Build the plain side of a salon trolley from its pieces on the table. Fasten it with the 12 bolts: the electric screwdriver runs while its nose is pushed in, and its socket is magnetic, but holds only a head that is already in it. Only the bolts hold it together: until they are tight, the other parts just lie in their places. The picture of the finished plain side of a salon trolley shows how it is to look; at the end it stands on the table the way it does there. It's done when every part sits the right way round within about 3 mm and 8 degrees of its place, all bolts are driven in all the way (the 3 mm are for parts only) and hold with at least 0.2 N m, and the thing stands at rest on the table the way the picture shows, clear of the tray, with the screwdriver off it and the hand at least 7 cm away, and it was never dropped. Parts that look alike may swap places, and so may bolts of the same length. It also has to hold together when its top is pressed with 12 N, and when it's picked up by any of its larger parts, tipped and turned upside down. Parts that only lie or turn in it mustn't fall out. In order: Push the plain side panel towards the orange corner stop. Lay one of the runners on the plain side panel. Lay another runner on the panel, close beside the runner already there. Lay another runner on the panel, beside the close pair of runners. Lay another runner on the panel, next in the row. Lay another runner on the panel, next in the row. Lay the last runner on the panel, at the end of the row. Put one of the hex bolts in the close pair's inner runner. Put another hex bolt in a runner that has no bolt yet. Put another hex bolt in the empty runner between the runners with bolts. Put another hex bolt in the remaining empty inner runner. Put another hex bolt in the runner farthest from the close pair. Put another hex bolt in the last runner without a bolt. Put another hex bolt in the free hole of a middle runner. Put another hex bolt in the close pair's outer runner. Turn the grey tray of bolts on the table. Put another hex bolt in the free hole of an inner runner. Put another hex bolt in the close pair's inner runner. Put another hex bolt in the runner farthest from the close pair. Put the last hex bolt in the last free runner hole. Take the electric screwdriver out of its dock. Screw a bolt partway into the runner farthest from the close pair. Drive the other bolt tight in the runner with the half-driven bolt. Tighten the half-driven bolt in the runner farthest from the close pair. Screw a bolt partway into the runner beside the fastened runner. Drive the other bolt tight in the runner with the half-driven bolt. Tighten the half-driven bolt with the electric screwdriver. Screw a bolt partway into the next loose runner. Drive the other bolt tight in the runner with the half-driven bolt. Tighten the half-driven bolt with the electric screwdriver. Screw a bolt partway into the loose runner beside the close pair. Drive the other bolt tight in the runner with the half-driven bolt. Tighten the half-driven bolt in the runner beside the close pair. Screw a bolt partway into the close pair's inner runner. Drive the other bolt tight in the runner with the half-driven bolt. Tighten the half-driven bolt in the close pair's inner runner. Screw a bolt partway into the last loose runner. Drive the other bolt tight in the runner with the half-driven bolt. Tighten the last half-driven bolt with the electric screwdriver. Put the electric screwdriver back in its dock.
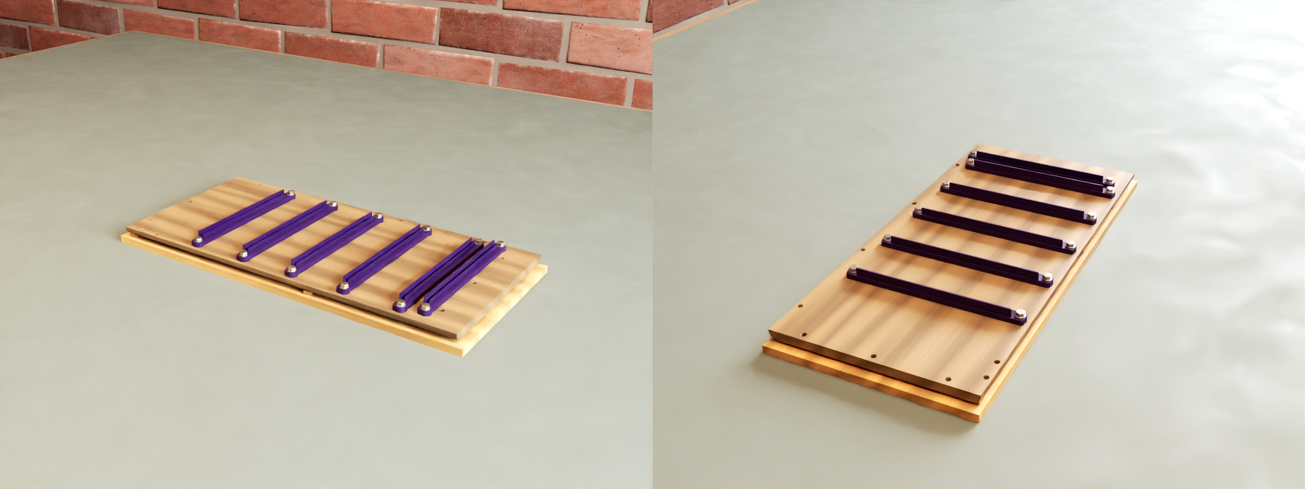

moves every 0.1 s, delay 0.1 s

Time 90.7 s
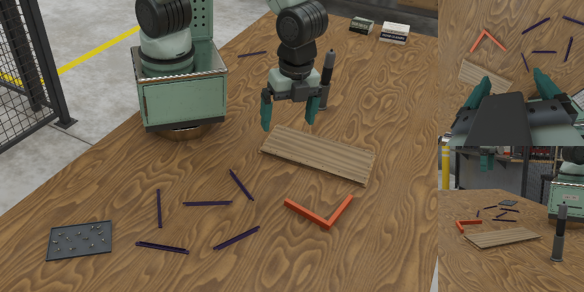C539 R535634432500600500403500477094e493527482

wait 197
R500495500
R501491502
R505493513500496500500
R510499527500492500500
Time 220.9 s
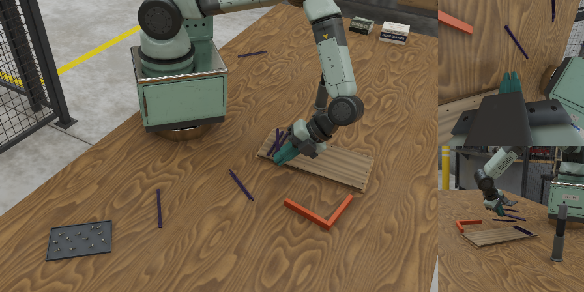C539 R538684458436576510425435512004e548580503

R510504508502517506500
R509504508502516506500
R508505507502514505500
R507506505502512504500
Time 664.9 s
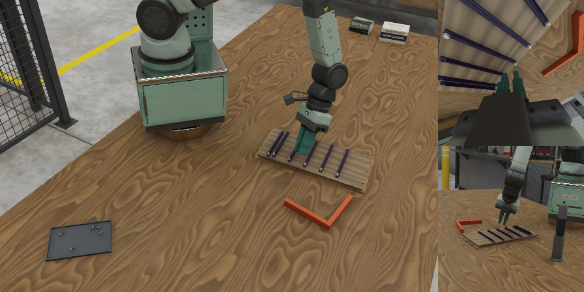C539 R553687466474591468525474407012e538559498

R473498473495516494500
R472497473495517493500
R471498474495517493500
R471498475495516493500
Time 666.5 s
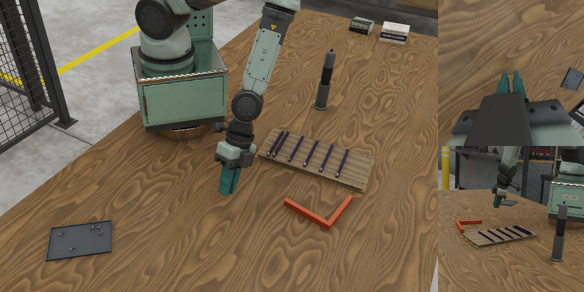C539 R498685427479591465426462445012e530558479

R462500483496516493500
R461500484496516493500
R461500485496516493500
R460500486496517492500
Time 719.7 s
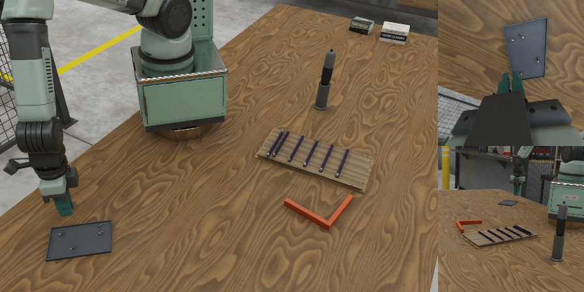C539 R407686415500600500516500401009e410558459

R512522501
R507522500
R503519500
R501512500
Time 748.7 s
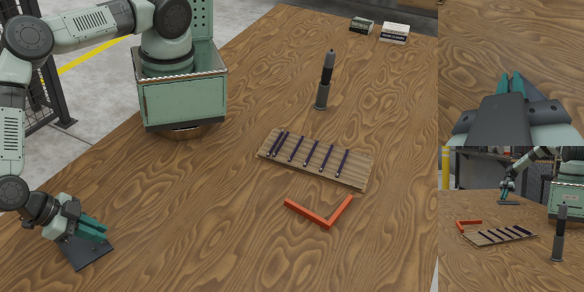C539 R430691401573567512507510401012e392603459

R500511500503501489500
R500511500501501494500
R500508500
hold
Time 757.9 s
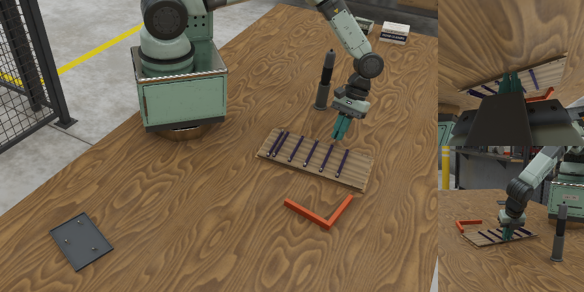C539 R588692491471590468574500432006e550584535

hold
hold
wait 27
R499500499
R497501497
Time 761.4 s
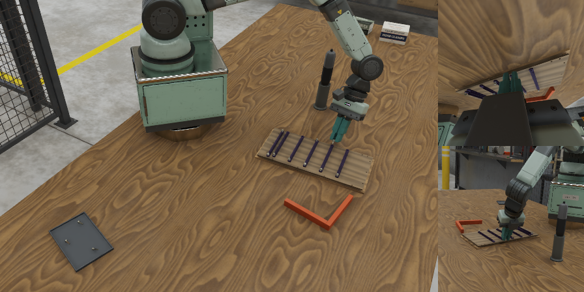C539 R587693489472591469574500432006e550581527

hold
hold
R500500500
Re500499493
hold
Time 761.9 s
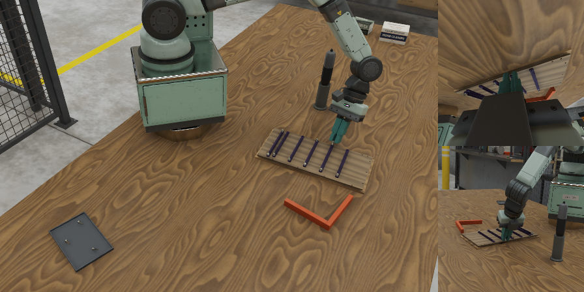C539 R587693489471591469574500432006e550581526

hold
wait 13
R500501500
hold
R500502500
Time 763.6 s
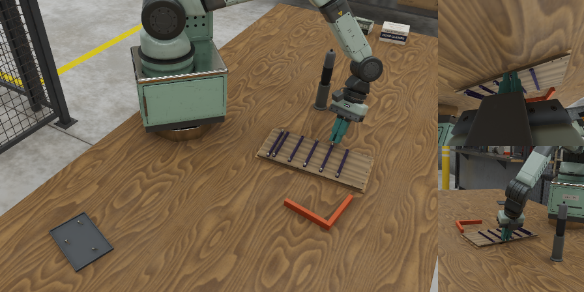C539 R587693489472591469574500432006e550581525

R500502500
R499503500
R499503500
R499503500
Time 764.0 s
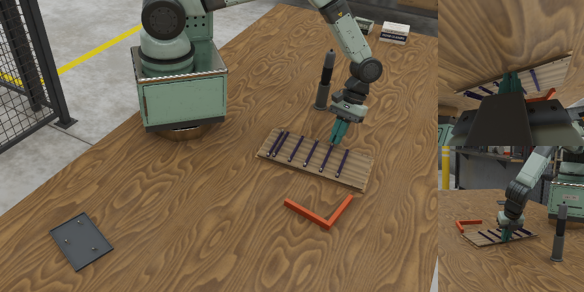C539 R586694489472591469574500432006e550582525

R500502500
hold
R500501500
hold
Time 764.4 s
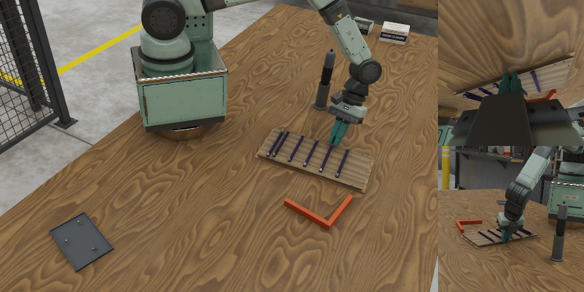C539 R586695489472591469574500432006e550582525

R500502500
hold
hold
R500501500
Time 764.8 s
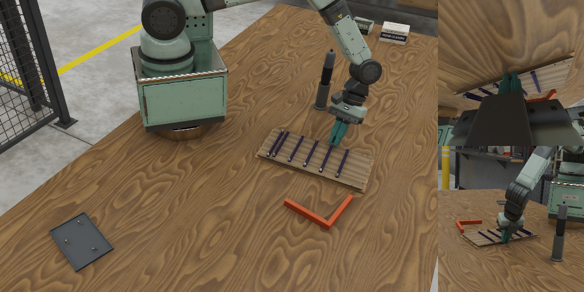C539 R586695489471590468574500432006e550582525

hold
hold
hold
Re500496479
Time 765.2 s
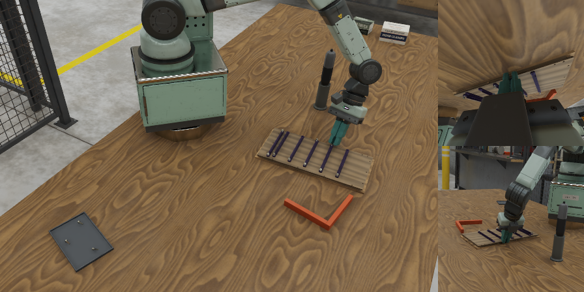C539 R586695489471590468574500432006e550582525

hold
hold
hold
hold
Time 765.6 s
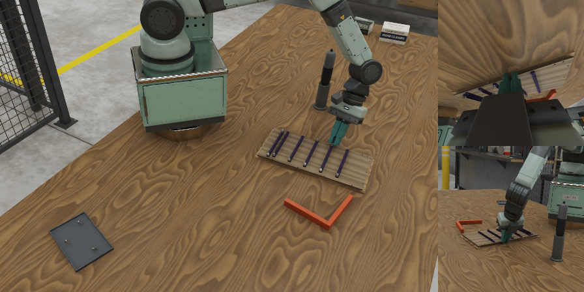C539 R586695489471590468574499432006e550581520

hold
hold
R500500500500500500514
R500500500500500500506
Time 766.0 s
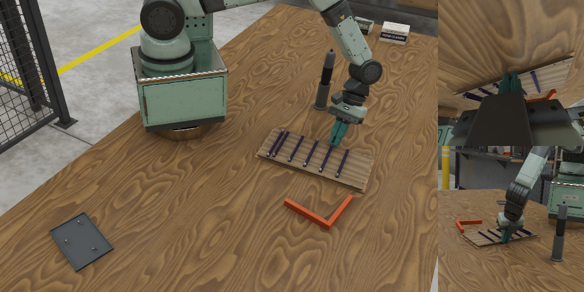C539 R586695489471590468574500432006e550581520

hold
hold
hold
hold
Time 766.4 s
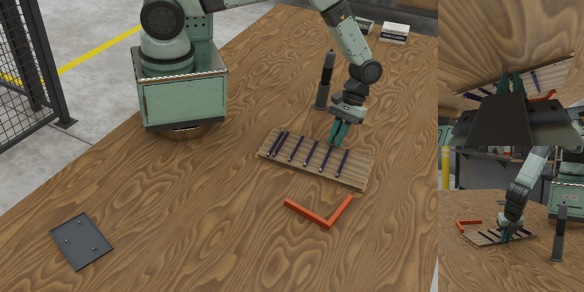C539 R586695489471590468574499432012e550581520

hold
hold
hold
Re500499490
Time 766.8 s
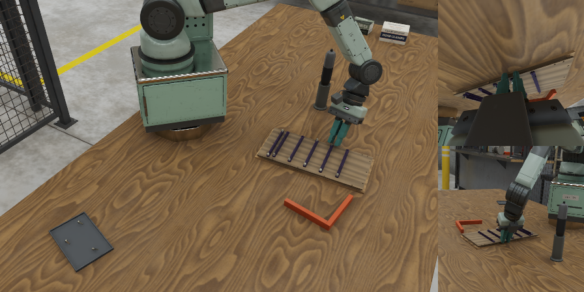C539 R586695489471590468574500432012e550581520

hold
hold
hold
hold
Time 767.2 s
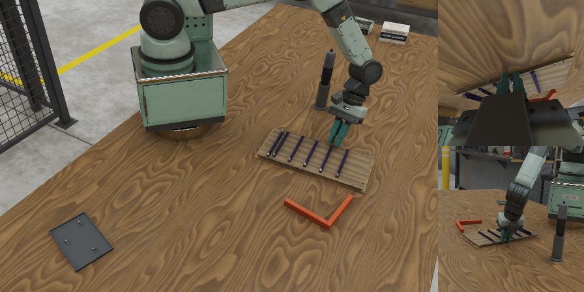C539 R587695489471590468574499432012e550581517

hold
hold
hold
hold
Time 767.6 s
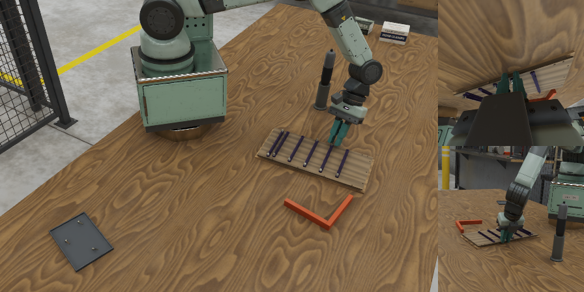C539 R586695489471590468574499432012e550581517

hold
hold
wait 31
R499497500
R499491500
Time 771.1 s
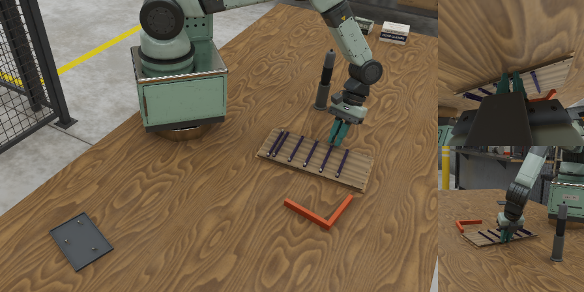C539 R586695489471590468574500432012e550581517

R493488493501501500500
R483487482502503501500
R473490472503506501500
R466491467504507500500
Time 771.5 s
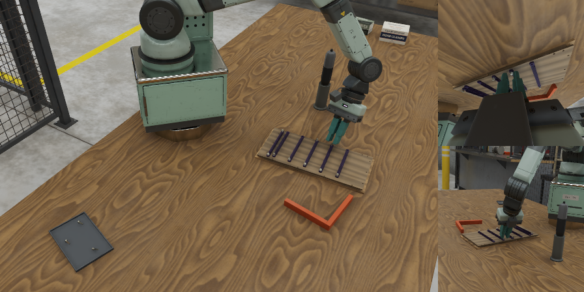C539 R583691485470591470572501431012e548576515

R462493466504508500500
R459494465505508499500
R460496467506508498500
R460496468506508498500
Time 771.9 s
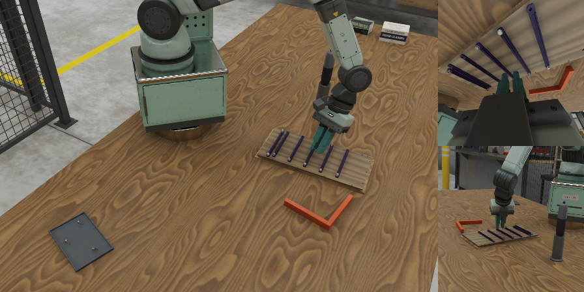C539 R565687469468593481563506423012e541564497

R459497469506508498500
R458497469507508497500
R458497470507509496500
R459497472507509495500
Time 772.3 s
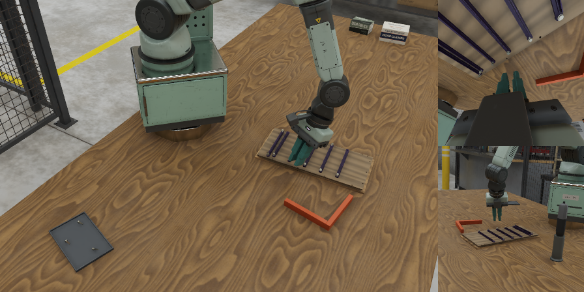C539 R549686457470595492555510417012e533559484

R457498471507508494500
R457498472507508493500
R457498472507509492500
R458499473507509491500
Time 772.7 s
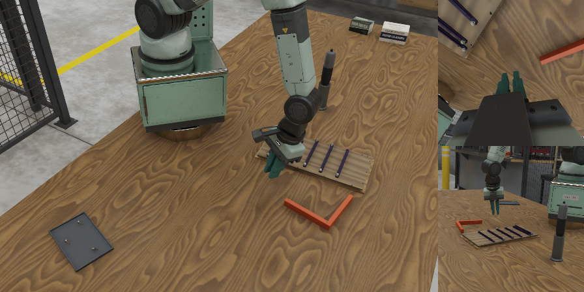C539 R530685445479598506545515412012e517555466

R457499473506508491500
R458498473505508491500
R455499473504509490500
R456500474503509490500
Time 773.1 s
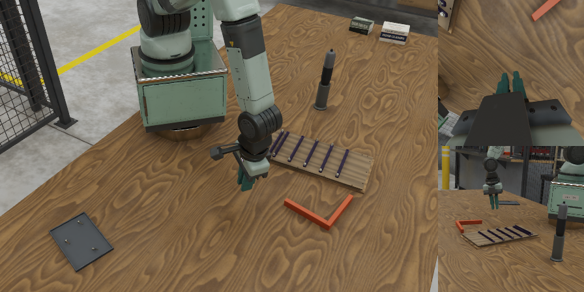C539 R512685434493598516536517408012e493553450

R455500474503508490500
R456500474502508490500
R455500475501508490500
R456500476500508491500
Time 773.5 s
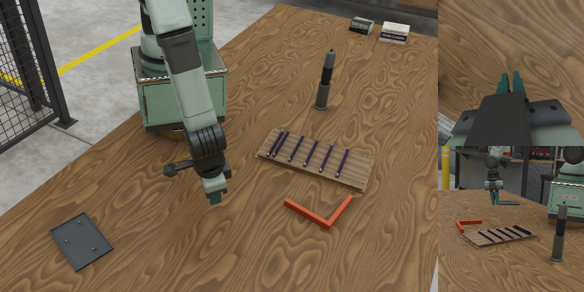C539 R492685423511597520526516405012e465555442

R455501476500508492500
R454501477499507492500
R452501477498507492500
R453502480498507493500
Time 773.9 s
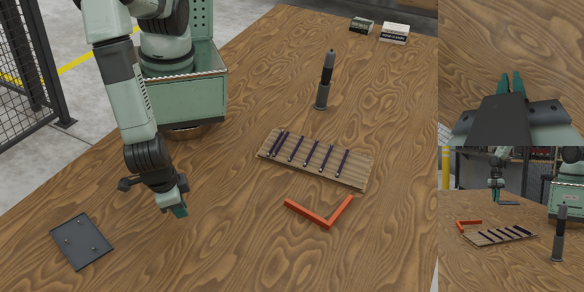C539 R470685411527595517517513402012e435561443

R450502480498508494500
R451502481497507494500
R450503482497507495500
R449503483497507496500
